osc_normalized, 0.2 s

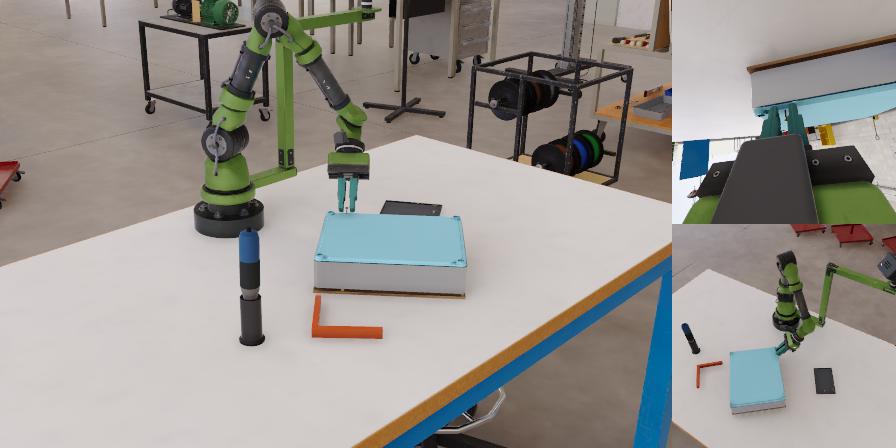R 278 124 94, 43 -50 -75, 77 64 1, 14. Camera 1523 -1155 803, -65 65 -39, 71 71 0

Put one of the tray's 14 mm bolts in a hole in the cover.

[-0.002, -0.006, 0.013, 0.170, 0.148, -0.014, 0.70]
